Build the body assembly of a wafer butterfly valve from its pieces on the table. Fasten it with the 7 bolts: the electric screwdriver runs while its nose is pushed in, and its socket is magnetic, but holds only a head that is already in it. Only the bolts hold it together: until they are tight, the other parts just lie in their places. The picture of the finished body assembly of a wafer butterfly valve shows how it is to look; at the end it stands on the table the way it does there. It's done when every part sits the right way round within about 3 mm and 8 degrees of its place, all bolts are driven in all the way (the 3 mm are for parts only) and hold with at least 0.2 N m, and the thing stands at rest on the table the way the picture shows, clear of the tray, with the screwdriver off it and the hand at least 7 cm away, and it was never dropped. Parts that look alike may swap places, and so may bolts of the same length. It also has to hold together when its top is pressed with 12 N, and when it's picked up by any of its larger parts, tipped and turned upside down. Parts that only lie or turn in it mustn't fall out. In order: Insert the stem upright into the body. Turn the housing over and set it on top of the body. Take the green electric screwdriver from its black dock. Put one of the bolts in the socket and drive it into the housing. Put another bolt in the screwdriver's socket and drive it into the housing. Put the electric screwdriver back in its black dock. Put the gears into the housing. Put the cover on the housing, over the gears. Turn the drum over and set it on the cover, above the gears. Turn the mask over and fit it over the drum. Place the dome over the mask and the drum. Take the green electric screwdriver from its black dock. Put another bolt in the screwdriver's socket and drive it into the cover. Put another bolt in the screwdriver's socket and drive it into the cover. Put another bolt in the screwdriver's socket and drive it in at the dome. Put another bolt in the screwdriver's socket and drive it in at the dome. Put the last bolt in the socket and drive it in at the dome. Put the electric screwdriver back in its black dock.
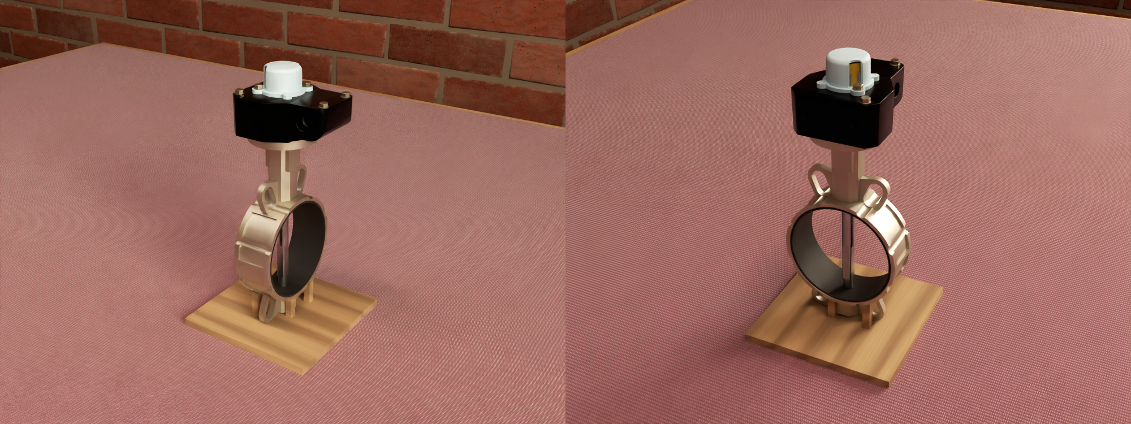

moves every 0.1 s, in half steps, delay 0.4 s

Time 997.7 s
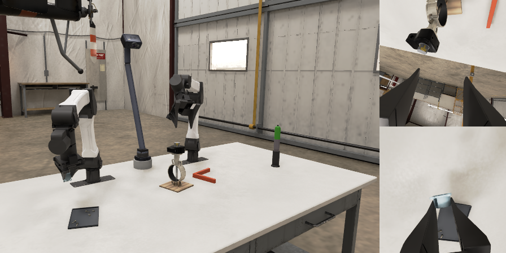C510 R388599530499599512576492565026 L495562605523570432591509540075

R645474493492452455500
R644470501492452455500
R642466509492452455500
R641464521494452455500
R639460530494452455500
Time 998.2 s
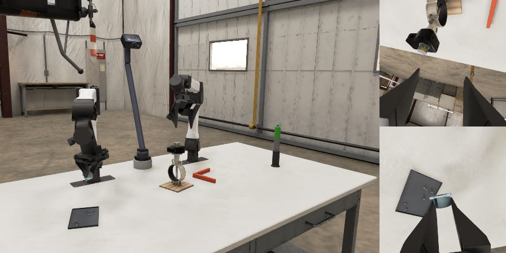C510 R410596526518598507554484583026 L495562605523570432591509540075

R638454534494452455500
R635452542496452456500
R632446549497452455500
R629444559499450456500
R627444568500450457500
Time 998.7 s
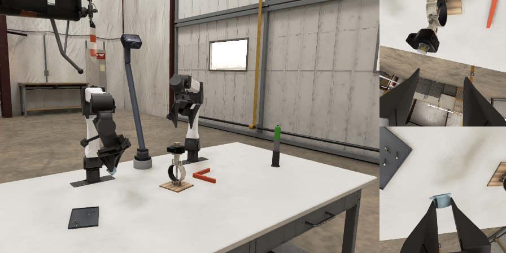C510 R433590529536593510527480594026 L495562605523570432591509540075

R622446577502450458500
R618446586505450458500
R609442595505450458500
R596434598502452456500
R585432602500452454500
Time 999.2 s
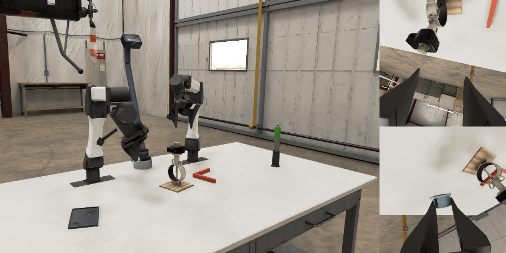C510 R454581537552583518496481598026 L495562605523570432591509540075

R578444609501452453500
R571452614500450452500
R565456619501450450500
R558460621501450450500
R556462617502450448500
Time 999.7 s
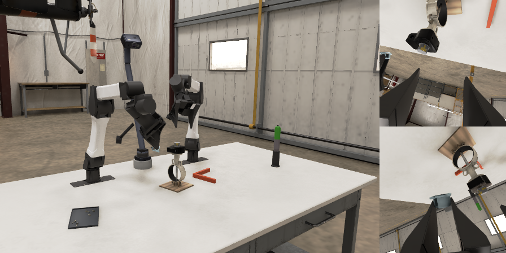C510 R471573553560572535467483593026 L495562605523570432591509540075

R552466612502452448500
R543470607502454451500
R534476597503458454500
R524484580502466458500
R516490558501474466500
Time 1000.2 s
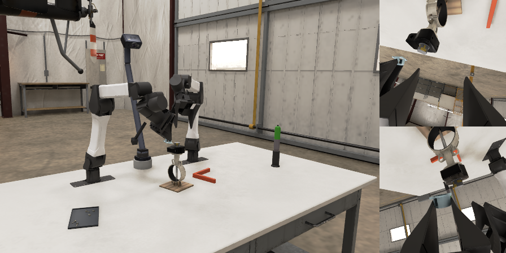C510 R481569572562558552441491580026 L495562605523570432591509540075

R513490535
R510488520
hold
hold
hold
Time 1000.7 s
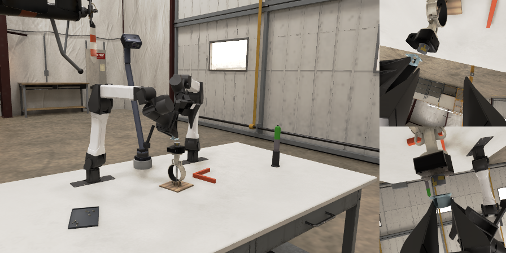C510 R486569587559546567425501566026 L495562605523570432591509540075

hold
hold
hold
hold
hold
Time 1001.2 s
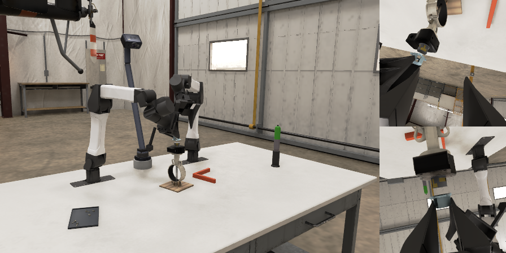C510 R488570588559543568423505564026 L495562605523570432591509540075

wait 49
R498498509501496496500
R501520506504498505500
R502536504505498509500
R504544505507498513500
R504548505
R503546502507498513500
R502538501504500511500
R502528501504500508500
hold
hold
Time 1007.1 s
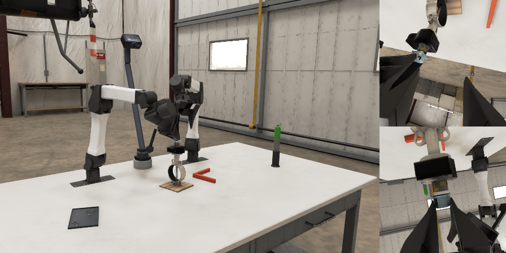C510 R488573588558544569423502564026 L495563605523570432591509540075

hold
hold
hold
hold
hold
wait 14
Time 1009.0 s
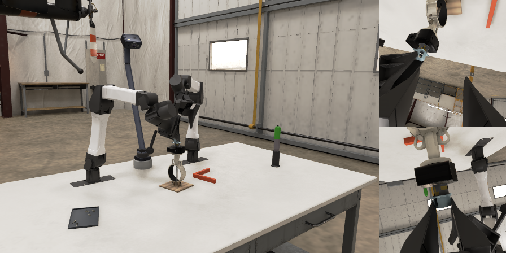C510 R488573588558543569423501564026 L495563605523570432591509540075

hold
hold
hold
hold
hold
hold
hold
hold
hold
R500528500503500510500
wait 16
R502522501502500507500
R507512501500498503500
R512506501502498501500
hold
R510506503
hold
R508508503500498503500
hold
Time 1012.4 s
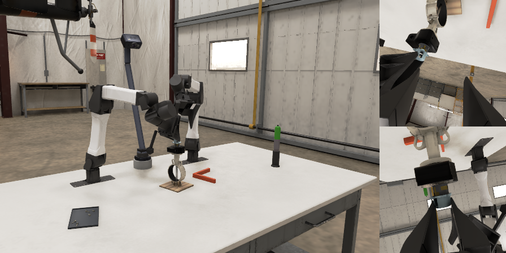C510 R488573588558543569423501563026 L495563605523570432591509540075

R508510503
hold
hold
hold
hold
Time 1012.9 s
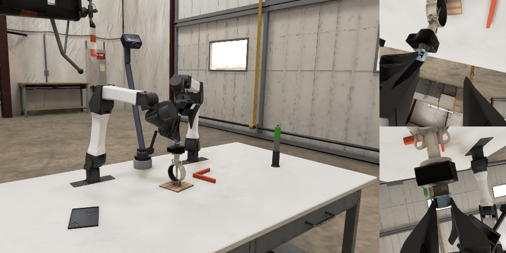C510 R489573589557543570423501563026 L495563605523570432591509540075

hold
hold
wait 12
R506508502
hold
hold
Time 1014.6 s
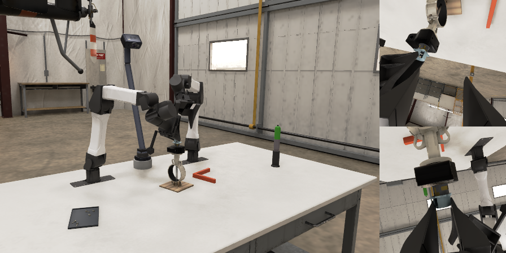C510 R489573589557543570422501563026 L495563605523570432591509540075

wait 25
R502504501
R494496501500500500500
R490496503
R489496501
R489498504
R489500504
R488502506500500503500
hold
R488504506
hold
hold
hold
hold
hold
hold
hold
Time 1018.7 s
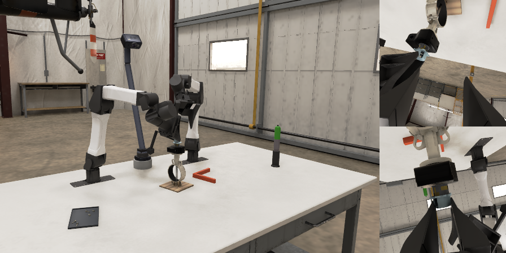C510 R489573588557543570423501563026 L495563605523570432591509540075

hold
hold
hold
hold
hold
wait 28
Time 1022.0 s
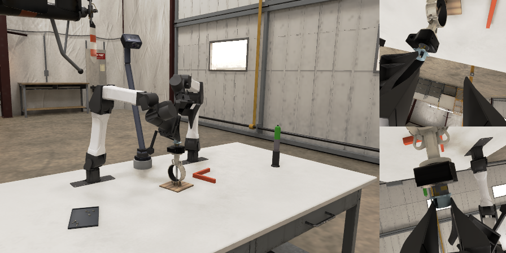C510 R488573589557543570423501563026 L495563605523570432591509540075

hold
hold
hold
hold
hold
hold
R493506502
R496508502
R497510500502500504500
R496512502
hold
R496514502
R493516502502500507500
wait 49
R494514501498502506500
R494510501494502505500
hold
R493510499494504505500
hold
R494512498
R492512497
R491512495
R491512495495502506500
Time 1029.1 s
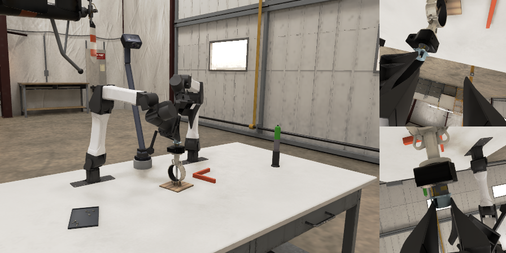C510 R488573589557543570422501563026 L495563606523570432591509540075

R492514494
R495514494
R499516492
hold
R501514493
R499514494
R495512496
R494512498
R491512498494502505500
R488512499
R487512497
R489514494495502506500
R493514489
R496518489
R497520490497502508500
R496520495
R494520498
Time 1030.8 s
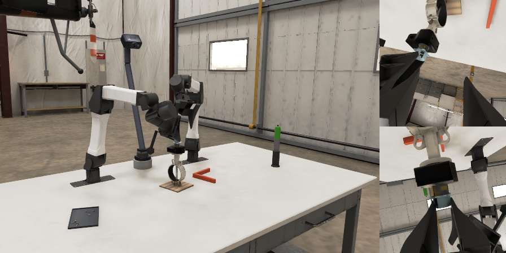C510 R489573589558543569423501563026 L495563606523570433591509540075

hold
hold
R494518495497504508500
hold
hold
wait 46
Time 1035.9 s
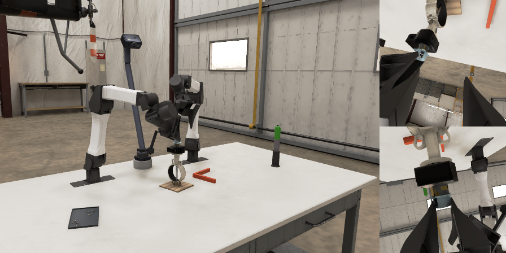C510 R489573589558543569423502563026 L495563606523570433591509540075

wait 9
R492518497
R492510501498502503500
R488504506499500502500
R485502506500500503500
R484504505
R482506504501502506500
R481508505501502508500
R479510507
R479514507501502511500
R478516506500502513500
R478518506502502514500
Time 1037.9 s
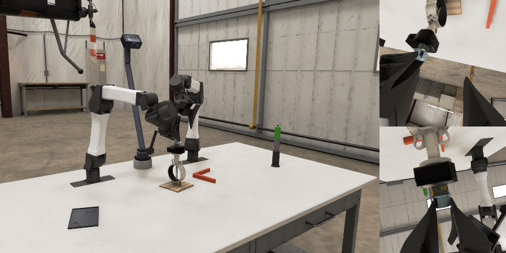C510 R488573589558543569423502563026 L495563606523570433591509540075

hold
hold
hold
hold
hold
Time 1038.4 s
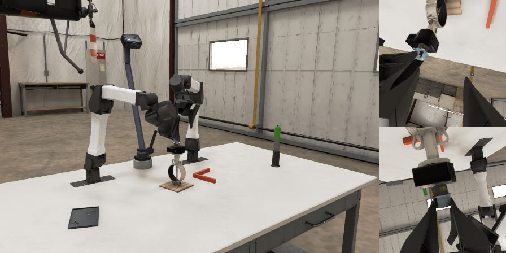C510 R488573589558543569423502563026 L495563606523570433591509540075

hold
hold
hold
hold
hold
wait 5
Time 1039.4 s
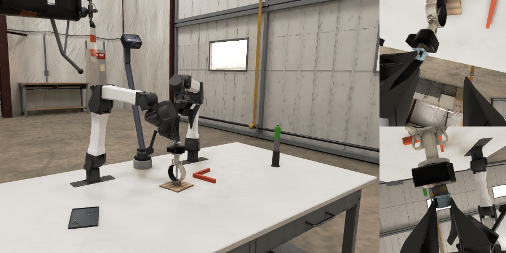C510 R488573589558543569423501563026 L495563606523570433591509540075

hold
hold
hold
hold
hold
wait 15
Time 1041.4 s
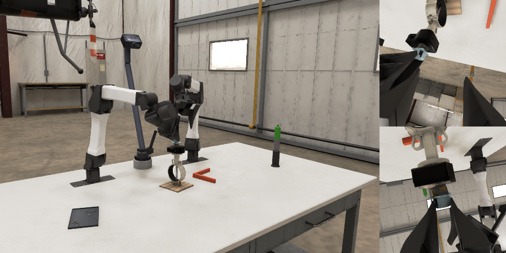C510 R488573589557543569423501563026 L495563606523570433591509540075

hold
hold
hold
hold
R480516502
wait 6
R487514500500502510500
R499508494500502503500
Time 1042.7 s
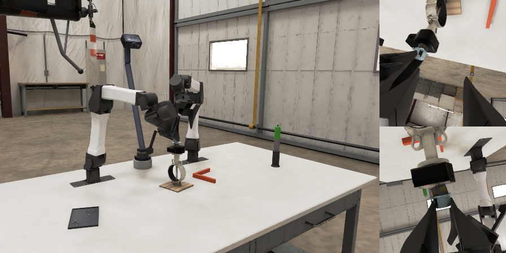C510 R488573589557543570423501563026 L495563606523570433591509540075

R509504489500500500500
R511504489
R513504490498500499500
R513504490
R510504490
R510502490498502499500
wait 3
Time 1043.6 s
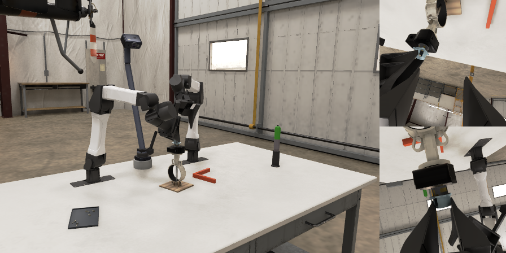C510 R488574588557543570423500563026 L495563606523570433591509540075

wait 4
R510504490
hold
hold
hold
R510504490
hold
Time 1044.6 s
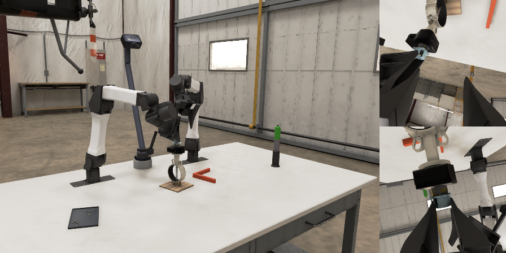C510 R488574588557543569423500564026 L495563606523570433591509540075

hold
hold
hold
hold
hold
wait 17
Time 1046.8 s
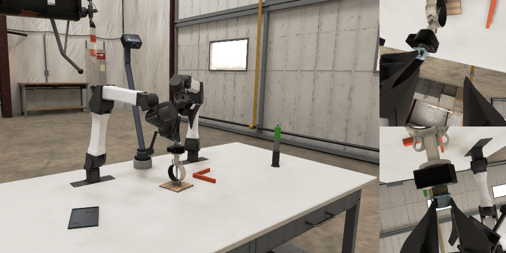C510 R488574588558543569423501564026 L495563606523570433591509540075

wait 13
R505502496
R500502503496502499500
R499508504
R498516503
R494522501494504501500
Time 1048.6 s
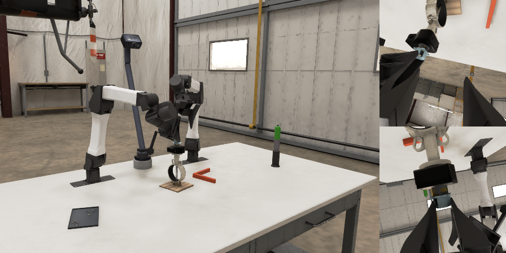C510 R488574588558543569423501564026 L495563606523570433591509540075

R496522499494504501500
R494518498493504502500
R492516497494504505500
R492516497
hold
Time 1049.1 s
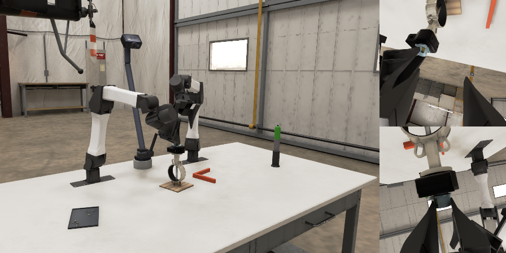C510 R488577589557544570423500564026 L495563606523570433591509540075

R492516497
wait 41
R492514497
R497504498499502502500
R500498500500500500515
R500496500501500498509
hold
hold
hold
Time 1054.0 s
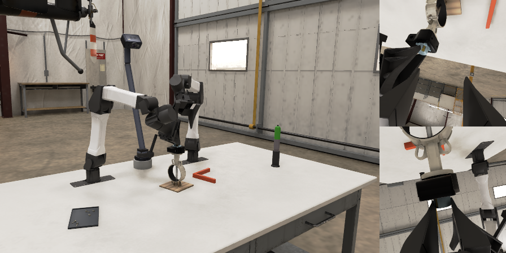C510 R488578589558544569423501564026 L495563606523570433591509540075

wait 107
R502496501 L505498504
R501494498501498498500 L510498497497498500500
R502488494504498498500 L522500492494498501500
R497478488 L544508483492494501500
R493466477503500500500 L574518474489488501500
R486464459499504504500 L608526472487480500500
R477470442497510513500 L632526471483476499500
R468486430497520523500 L651526473480476497500
R463508418500528533500 L658526479476476494500
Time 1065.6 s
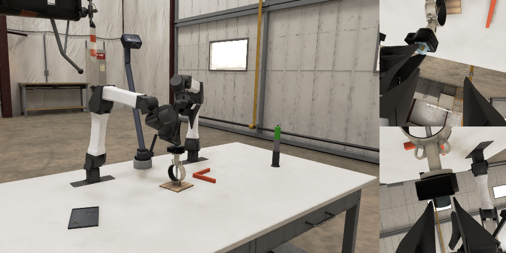C510 R488577588558543569423501564035 L497563605524570433591509541075

R458530407498536542500 L661522488476476492500
R459546400499540547481 L658518499476478489487
R460552395498544549500 L652516509475478486500
R458552394498546549500 L650516523476478482500
R458552391496548545500 L646516537478478480500
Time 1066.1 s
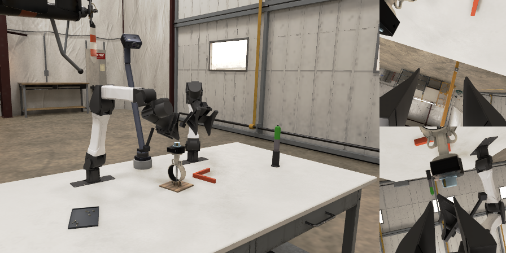C510 R486570579561546564428500569035 L521571602537567436581510557075

R454556390494550544500 L645516552479478478500
R443568395496550545500 L645512567480478477500
R435580401499552547500 L642508578482478474500
R431586403500552546500 L638506587484478472500
R427592405500552546500 L630508593486478472500
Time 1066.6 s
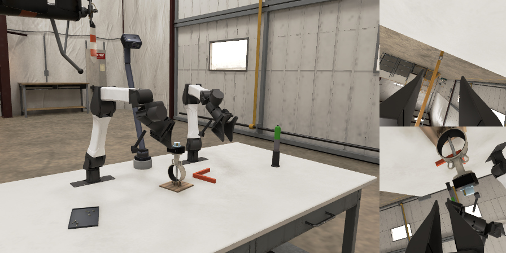C510 R480577562563560550446487583016 L549579607553560440569510571062

R426594407500552546500 L623510603489478469500
R427592408500552543500 L615514610493478469500
R425588411500552543500 L611520614495476471500
R421586416498554542500 L608522615499476472500
R416584419498554542500 L607514616501476470500
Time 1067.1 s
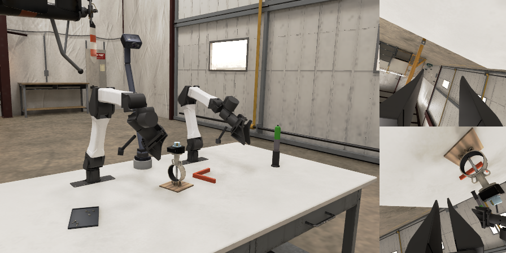C510 R470586546560574532474480594016 L575585624570551449555508583062

R411580423498554542500 L603514618503476470500
R407574425499554540500 L597516623505476471500
R402570427498554539500 L585518625508478473500
R397568430499554540500 L572516619508480473500
R394570438499556540500 L555512601508484476500
